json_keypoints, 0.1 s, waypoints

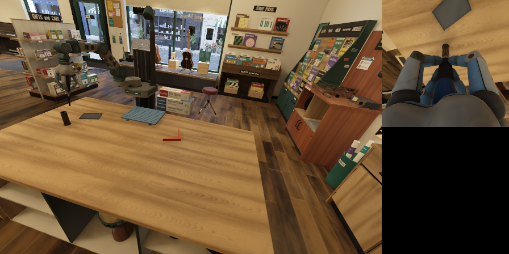R 703 -130 264, 15 -3 -99, 83 55 11, 25, tips 0 -22 156, 23 0 155, 0 22 156, -21 0 156. Base. Camera 1580 959 695, -84 -16 -51, -24 96 10
{"arm": {"points": [684.9, -126.2, 382.6, 684.7, -142.5, 261.6, 722.0, -117.7, 266.6], "thumb": [0.0, -22.5, 155.6], "index": [22.8, 0.0, 155.1], "middle": [0.0, 21.6, 156.0], "ring": [-21.3, 0.0, 156.0]}, "base": [0.0, 0.0, 0.000]}

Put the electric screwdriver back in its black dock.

{"arm": {"points": [717.4, -132.7, 382.5, 725.2, -144.9, 262.4, 750.4, -128.1, 266.2], "thumb": [-1.0, -7.7, 147.5], "index": [-5.2, -2.0, 138.1], "middle": [-5.0, -3.4, 142.0], "ring": [4.7, -2.0, 141.0]}}
